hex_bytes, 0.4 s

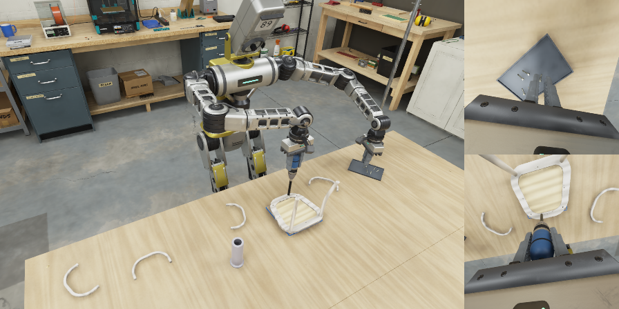R 244 714 887, 1 100 0, -88 1 -47, 35. L 640 868 1114, -3 100 0, -11 0 99, 11. Base. Camera 907, 1 60 80, 100 -2 0

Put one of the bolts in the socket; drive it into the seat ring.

7EC7F07FA7EF7F77FBC62800800800800800800E5B800800800
